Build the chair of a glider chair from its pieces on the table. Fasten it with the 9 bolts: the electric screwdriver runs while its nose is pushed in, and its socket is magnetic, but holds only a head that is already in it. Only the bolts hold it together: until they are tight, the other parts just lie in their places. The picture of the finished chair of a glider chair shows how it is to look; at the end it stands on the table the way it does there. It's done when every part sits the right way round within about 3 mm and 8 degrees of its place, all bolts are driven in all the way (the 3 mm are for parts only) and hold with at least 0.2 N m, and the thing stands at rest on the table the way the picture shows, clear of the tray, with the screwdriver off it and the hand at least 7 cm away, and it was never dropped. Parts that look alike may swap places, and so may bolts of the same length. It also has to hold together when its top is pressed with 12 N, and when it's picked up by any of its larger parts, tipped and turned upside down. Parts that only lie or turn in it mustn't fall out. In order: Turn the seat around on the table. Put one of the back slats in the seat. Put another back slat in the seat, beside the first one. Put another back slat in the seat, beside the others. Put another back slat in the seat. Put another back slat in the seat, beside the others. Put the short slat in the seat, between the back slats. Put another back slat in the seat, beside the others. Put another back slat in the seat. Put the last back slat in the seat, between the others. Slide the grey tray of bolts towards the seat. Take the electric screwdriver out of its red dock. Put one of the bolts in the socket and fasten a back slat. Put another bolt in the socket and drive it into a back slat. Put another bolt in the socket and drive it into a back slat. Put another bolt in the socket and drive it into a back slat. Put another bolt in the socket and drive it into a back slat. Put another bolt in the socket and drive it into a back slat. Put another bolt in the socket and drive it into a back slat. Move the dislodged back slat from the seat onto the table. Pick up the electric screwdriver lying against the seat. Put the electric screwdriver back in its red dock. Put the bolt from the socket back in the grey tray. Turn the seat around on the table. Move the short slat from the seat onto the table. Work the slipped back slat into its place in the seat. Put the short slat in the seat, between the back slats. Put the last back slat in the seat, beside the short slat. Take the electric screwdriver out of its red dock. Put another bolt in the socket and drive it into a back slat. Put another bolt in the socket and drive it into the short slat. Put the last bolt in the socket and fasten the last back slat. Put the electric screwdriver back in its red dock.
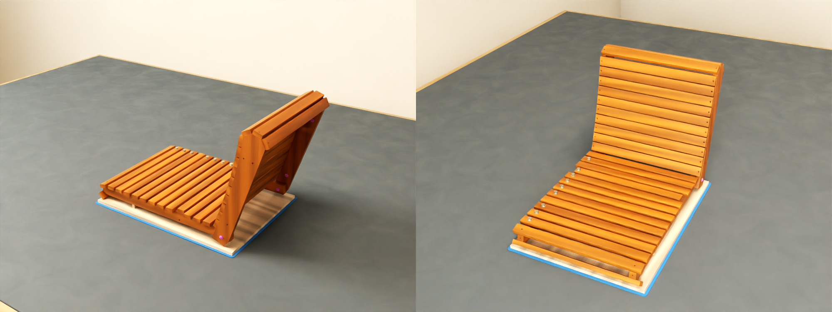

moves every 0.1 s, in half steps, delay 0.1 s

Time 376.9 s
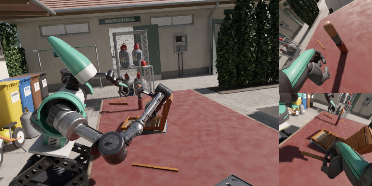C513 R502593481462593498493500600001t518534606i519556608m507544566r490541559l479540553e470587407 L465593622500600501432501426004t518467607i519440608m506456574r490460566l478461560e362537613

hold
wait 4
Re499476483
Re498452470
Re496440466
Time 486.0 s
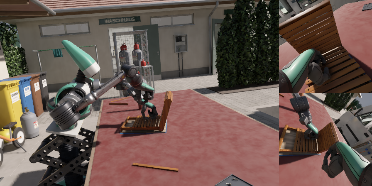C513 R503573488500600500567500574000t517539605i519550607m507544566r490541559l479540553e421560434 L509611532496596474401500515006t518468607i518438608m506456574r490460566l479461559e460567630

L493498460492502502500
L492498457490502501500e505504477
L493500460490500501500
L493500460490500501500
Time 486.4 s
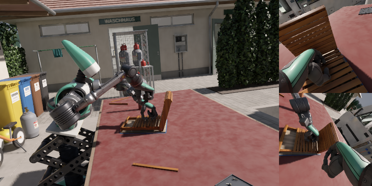C513 R503573488500600500567500574000t517539605i519550607m507544566r490541559l479540553e421560434 L508610525494595469401499516008t518469607i518437608m506456574r490460566l479461559e461568626

L493498460490500501500
L493498460490502501500
L494500472
L496500488497500498500
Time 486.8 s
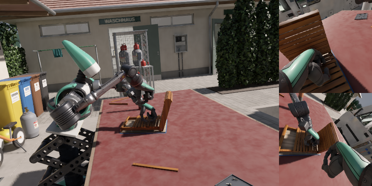C513 R503573488500600500567500574000t517539605i519550607m507544566r490541559l479540553e421560434 L507610517494593463401500516008t518469607i518437608m506456574r490460566l479461559e462569621

hold
hold
hold
hold
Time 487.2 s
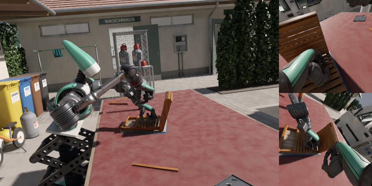C513 R503573488500600500567500574000t517539605i519550607m507544566r490541559l479540553e421560434 L506610515495592462401501516008t518469607i518437608m506456574r490460566l479461559e462570621

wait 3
L500500500
hold
L500504500
L500508500
L500508500
L500506500
hold
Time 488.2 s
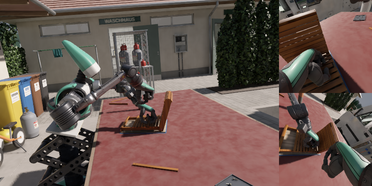C513 R503573488500600500567500574000t517539605i519550607m507544566r490541559l479540553e421560434 L506611515494592462401501516008t518469607i518437608m506456574r490460566l479461559e462571621

L498502499
L498502499
L500504500
L499504502
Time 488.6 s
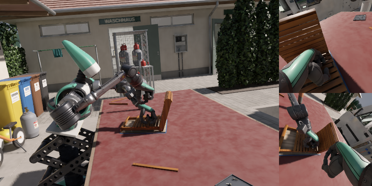C513 R503573488500600500567500574000t517539605i519550607m507544566r490541559l479540553e421560434 L506612515495592462401501516008t518469607i518437608m506456574r490460566l479461559e462571620

L499504502
L500504500
L500498500
hold
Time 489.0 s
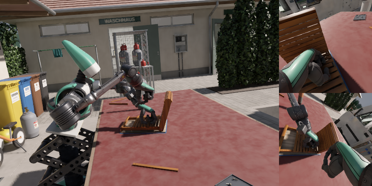C513 R503573488500600500567500574000t517539605i519550607m507544566r490541559l479540553e421560434 L506613515495592462401501516007t518469606i518437608m506456574r490460566l479461559e461571621

Lt499500500
hold
hold
hold
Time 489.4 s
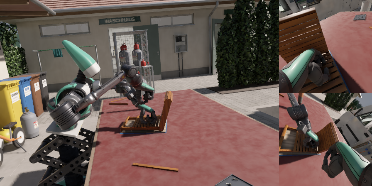C513 R503573488500600500567500574000t517539605i519550607m507544566r490541559l479540553e421560434 L506613515494592462401501516008t517469607i518437608m506456574r490460566l479461559e462571621

L500500500
hold
Lt500498500i500503500
Lt500495500i500505500
Li500506500
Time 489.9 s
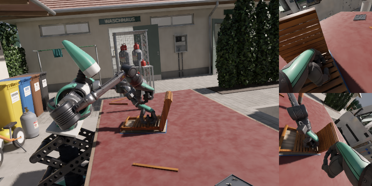C513 R503573488500600500567500574000t517539605i519550607m507544566r490541559l479540553e421560434 L507613515495592462401501516007t517469607i518438608m506456574r490460566l479461559e462571621

Li501506500
Li501506500
Lt501501499i501503498r500500499
Rt500502500i500498500 Lt501499498m501500497r500500497l500500498
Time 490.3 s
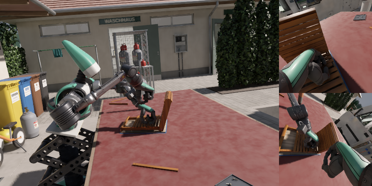C513 R503573488500600500567500574000t517539605i520550606m507544566r490541559l479540553e421560434 L507612515495592462401501516002t517466607i518443609m506456574r490460566l479461559e462571621

hold
Lt500495498i500504499m500500497r500500497l501500497
Rt500503499 Lm500500497r500500497
Lm500500497r500500497l500500497
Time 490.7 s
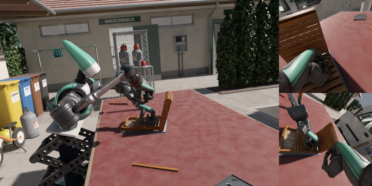C513 R503573488500600500567500574000t517539606i519549607m507544566r490541559l479540553e421560434 L507613515494592462401501516002t518466606i519443608m507456571r490460563l479461557e462571621

Rt501503499 Li501504498m500500497
Lt500496498m500500497r500499498l500499499
Ll500499499
hold
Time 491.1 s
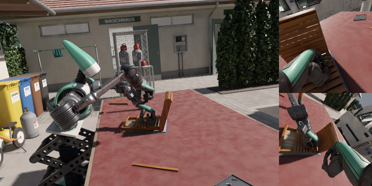C513 R503573488500600500567500574000t517539606i519549607m507544566r490541559l479540553e421560434 L507613515495592462401501516002t518466607i519443609m506456568r490460560l479461555e462571621

Lr500499499l500499499
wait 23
Li501505497
hold
hold
